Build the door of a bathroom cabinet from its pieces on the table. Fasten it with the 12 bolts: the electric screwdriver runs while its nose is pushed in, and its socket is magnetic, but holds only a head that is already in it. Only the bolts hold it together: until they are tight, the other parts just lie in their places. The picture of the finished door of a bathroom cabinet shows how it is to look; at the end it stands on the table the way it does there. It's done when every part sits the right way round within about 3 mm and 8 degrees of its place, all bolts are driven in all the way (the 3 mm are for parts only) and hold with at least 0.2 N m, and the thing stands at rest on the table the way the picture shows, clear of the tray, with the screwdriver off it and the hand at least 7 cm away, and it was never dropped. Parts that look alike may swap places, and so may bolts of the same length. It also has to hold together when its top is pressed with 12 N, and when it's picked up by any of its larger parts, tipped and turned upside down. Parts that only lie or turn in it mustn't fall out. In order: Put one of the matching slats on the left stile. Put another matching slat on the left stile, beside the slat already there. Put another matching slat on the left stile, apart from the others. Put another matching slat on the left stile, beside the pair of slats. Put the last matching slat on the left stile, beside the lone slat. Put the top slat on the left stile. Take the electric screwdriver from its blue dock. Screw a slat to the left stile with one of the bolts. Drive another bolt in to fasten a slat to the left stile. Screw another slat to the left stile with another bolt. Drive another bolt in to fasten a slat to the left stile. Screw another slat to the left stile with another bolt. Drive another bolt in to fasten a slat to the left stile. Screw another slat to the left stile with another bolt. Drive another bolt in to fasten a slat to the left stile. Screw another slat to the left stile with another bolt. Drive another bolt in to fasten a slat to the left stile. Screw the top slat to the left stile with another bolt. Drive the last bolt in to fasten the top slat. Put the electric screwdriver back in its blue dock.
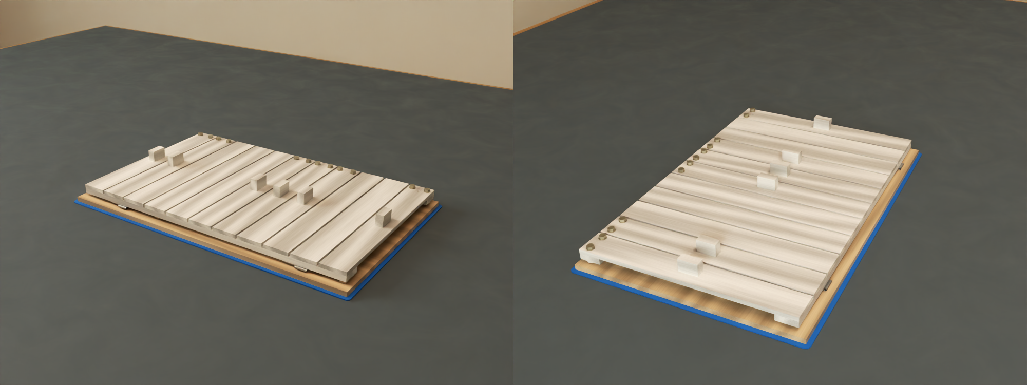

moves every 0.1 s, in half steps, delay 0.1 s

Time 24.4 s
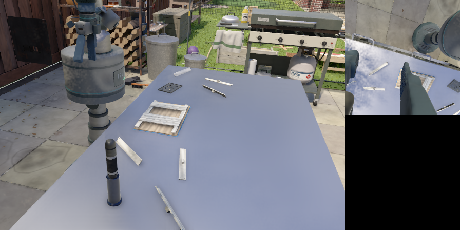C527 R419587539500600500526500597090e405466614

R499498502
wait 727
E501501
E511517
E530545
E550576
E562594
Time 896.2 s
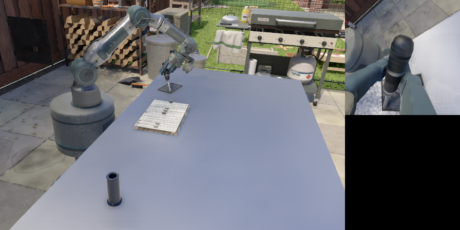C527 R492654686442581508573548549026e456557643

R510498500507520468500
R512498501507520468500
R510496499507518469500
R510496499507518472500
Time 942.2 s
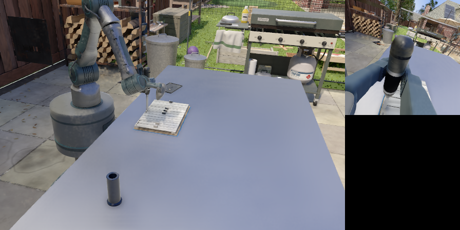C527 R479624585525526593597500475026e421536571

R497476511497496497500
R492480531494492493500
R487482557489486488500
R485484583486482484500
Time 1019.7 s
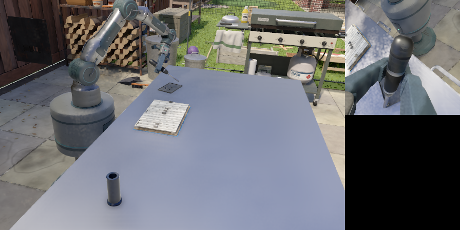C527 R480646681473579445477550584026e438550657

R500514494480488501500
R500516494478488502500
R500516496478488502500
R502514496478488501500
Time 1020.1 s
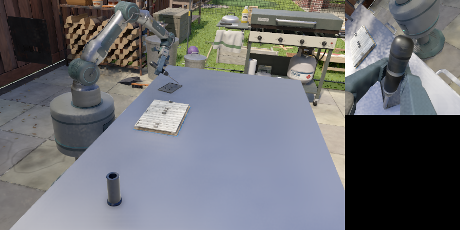C527 R481650680477571434471560575026e439555663

R503508495487492500500
R503504495
R505498496
R504498500503502499500
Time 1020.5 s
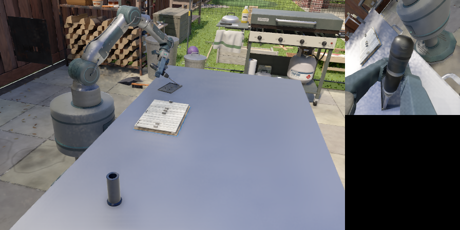C527 R481652680480564426466567567026e441560667

R500500504513508497500
R496502507525516495500
R496500507531520495500
R499498508532520497500
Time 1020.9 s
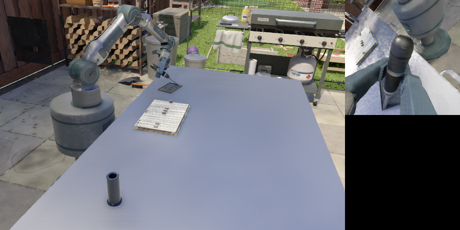C527 R482653680477570433471561574026e441558664

R500496511532520496500
R500496511529520495500
R498496512529520494500
R499496510528518495500
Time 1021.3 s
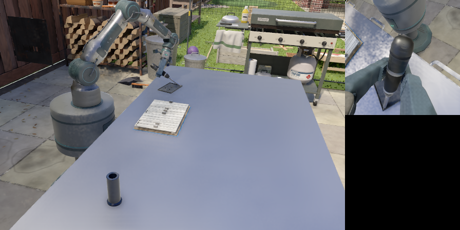C527 R482653683470584454484543589026e441552656

R500496510528518496500
R502496511527518496500
R503496510525516495500
R501496508525516494500
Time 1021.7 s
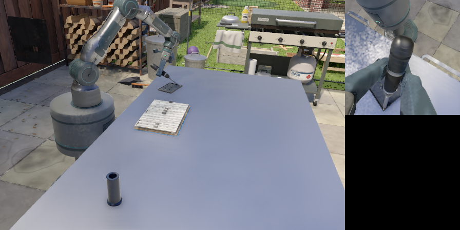C527 R482653685468591475497525597026e439546649

R502496508524516495500
R502494506524516496500
R502494506522514495500
R502494506522514496500
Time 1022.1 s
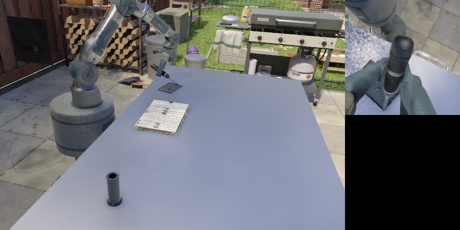C527 R483653687469595495509508599026e437542643

R503492506522514496500
R503492506520514497500
R503492506520514496500
R501492504520512496500
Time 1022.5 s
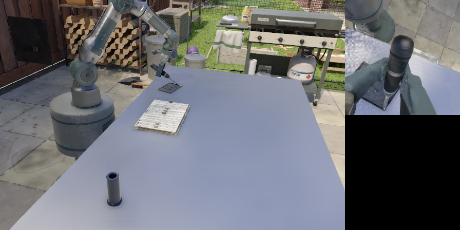C527 R483653689471595513519492598026e435539638

R503492503520512497500
R503492503518512497500
R503492503516512497500
R503492501516512497500
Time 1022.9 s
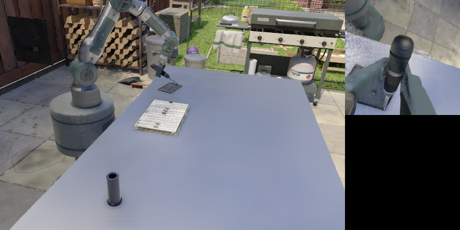C527 R484652690475592529527478594026e433536633

R503492501518512495500
R501492502518512497500
R503490501516510497500
R502490504516510497500
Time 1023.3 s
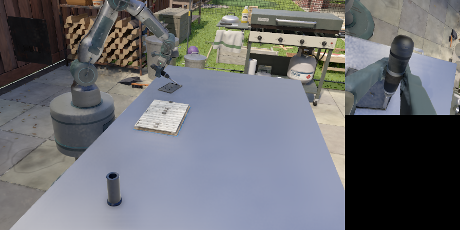C527 R485651691480588542535467588026e431535630

R502492504516510496500
R502492504516510496500
R502492503517510497500
R501492502515510498500
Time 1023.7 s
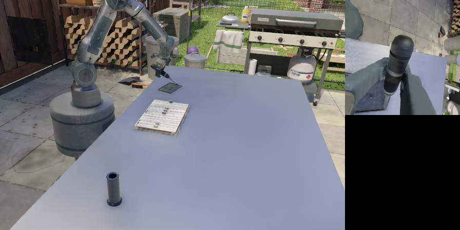C527 R485650691485583553540456580026e430534627

R501492502515510497500
R500492500515510497500
R498492501516510498500
R500492500513508498500
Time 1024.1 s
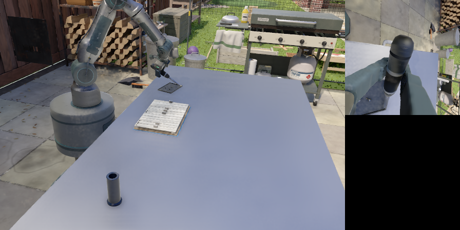C527 R486649692490577563545447572026e430533625

R502492499
R502490499503502500500
R503490500
R504490499
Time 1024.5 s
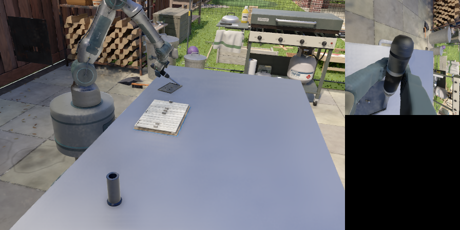C527 R487648692493573568548442566026e430533624

hold
R502492496
R502492496
R500490497
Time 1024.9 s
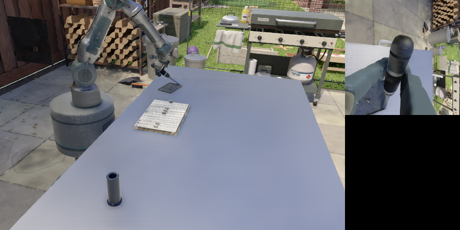C527 R487647693493572569548442566026e430533624

R497490500
R493488501
R487484500
R484480500
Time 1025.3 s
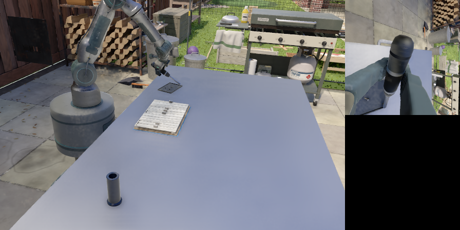C527 R487646693493573568548442566026e428532624

R486476499
R489476499
R493482498
hold
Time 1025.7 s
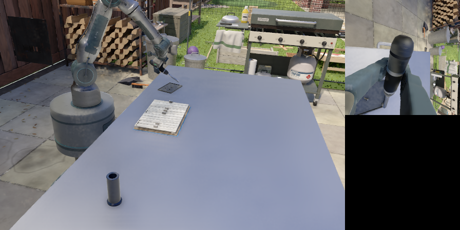C527 R485642693494573568548442566026e424530622

hold
hold
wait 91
R497496500
R500502503499504498500
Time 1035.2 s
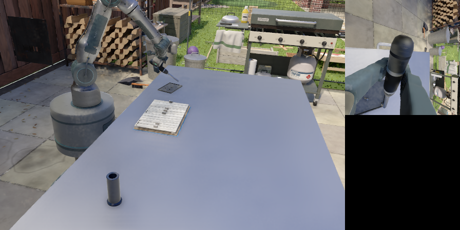C527 R484642693493573568548442566026e424530622

R501508507499508498500
R502512512500510500500
R502514512500510500500
R503514513500512500500
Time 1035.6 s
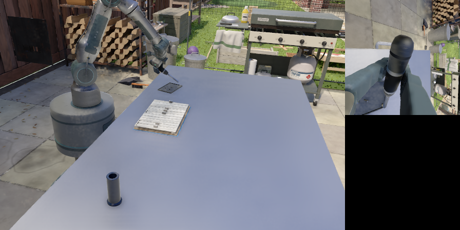C527 R485644694497573568550442564026e424530623

R504512510500512500500
R506510506500508500500
R506508500
R506506497
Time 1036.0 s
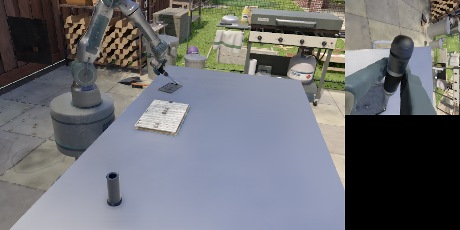C527 R486647697501573569555442560026e426531625

hold
R500498494
R500498492499496499500
R497496483500488500500
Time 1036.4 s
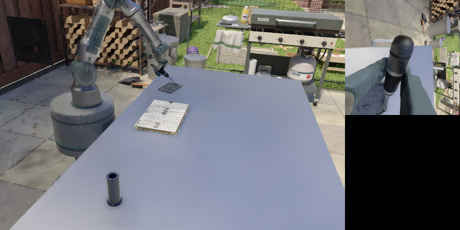C527 R487649696501573569555442560026e427532625

R493496476500482500500
R489496471500478500500
R488496471500478500500
R487496472500476500500
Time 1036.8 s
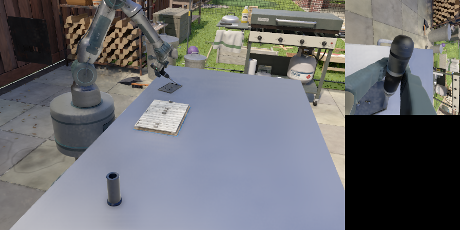C527 R486649692494573568548442566026e429532624

R489496473500476500500
R492496471498476501500
R494494471498478501500
R495494480500484500500
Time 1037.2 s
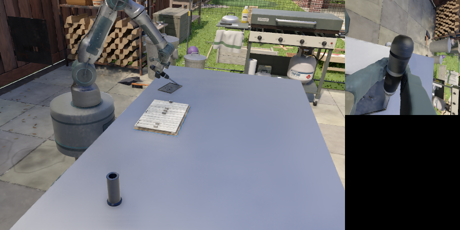C527 R485649687482573566537442573026e433534623

hold
R495496498
R493494499
R492492497
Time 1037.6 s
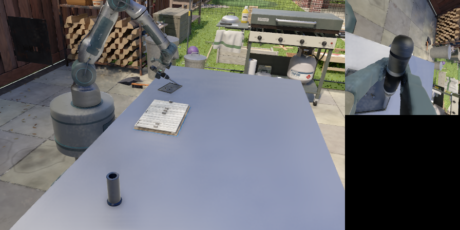C527 R484648684478573565531442575026e434534622

R490490498499500498500
hold
hold
hold
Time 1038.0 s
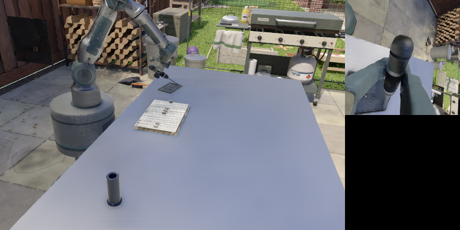C527 R483647684478573565531442575026e432533622

hold
hold
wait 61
R498496492500496500500
R498496483500488500500
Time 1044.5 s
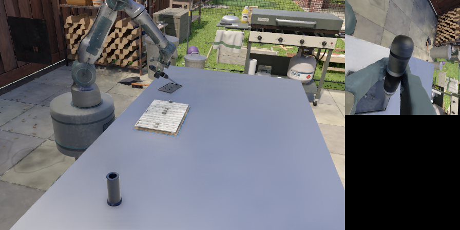C527 R483647684478573565531442575026e432534622

R500498476500482500500
R500502474500480500500
R501504480500484500500
R503504490
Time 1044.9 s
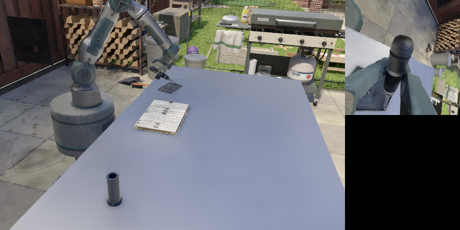C527 R483648680470573562522442579026e435535621

R504500499
R502500499
R499500498493496498500
R497502497486492496500
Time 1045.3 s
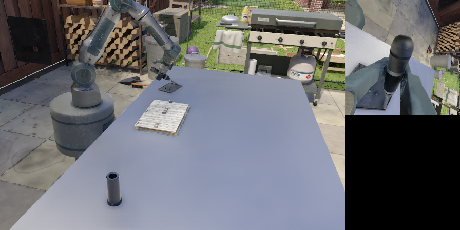C527 R484649679469573561520442579026e437536621

R497502497480488498500
R496502495480486495500
R497502495480486495500
R497502495481486496500
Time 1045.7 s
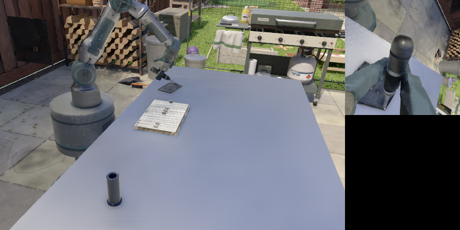C527 R483650679467581548511453588026e436536624

R496504493481486496500
R497504492481486495500
R495504493481486494500
R495502492479484494500
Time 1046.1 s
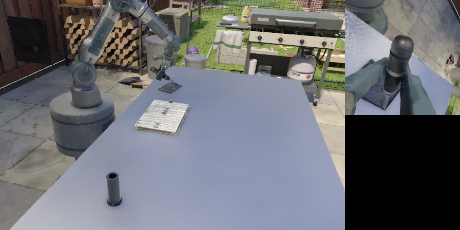C527 R483651677466588533502466594026e435536627

R495502492480484496500
R498502492480484495500
R498500492480484496500
R498500492478484495500
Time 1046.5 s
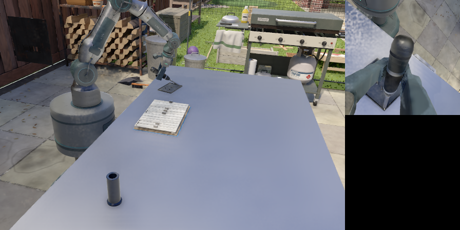C527 R483652676467593515491481598026e435537631

R498500492478484495500
R497502492480484494500
R497500492480484495500
R497498491479484494500
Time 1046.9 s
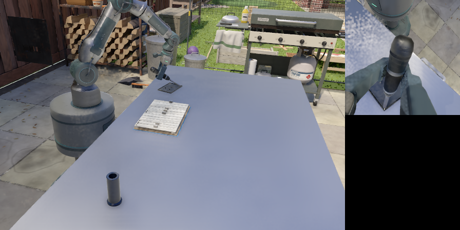C527 R482653674470595498481496598026e434538635

R500498492478484496500
R500498492479482495500
R499498489476482495500
R499498491477482494500
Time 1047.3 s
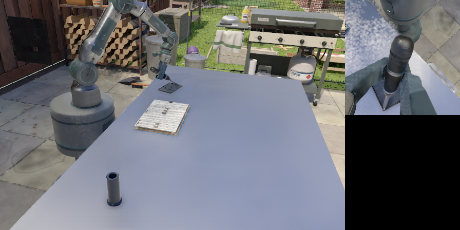C527 R483653672474594479470513595026e434539640

R499498491477484494500
R500498489478484495500
R499496488478482494500
R498496490476482495500
